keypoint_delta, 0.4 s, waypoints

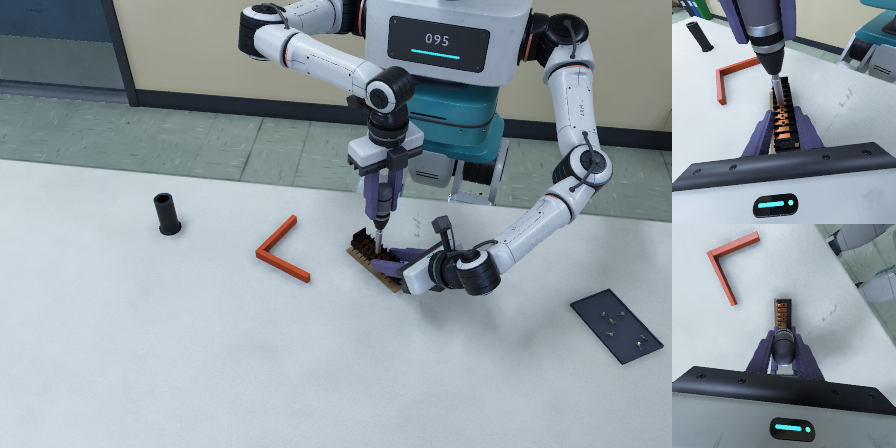R 87 802 857, -1 100 0, 86 1 51, 35. L 104 931 839, -52 57 63, 77 0 64, 38. Base. Camera 961, 0 70 71, 100 0 0

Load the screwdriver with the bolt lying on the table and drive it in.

R498501505509501504492500494 L500500500492500494507500507 B500500500
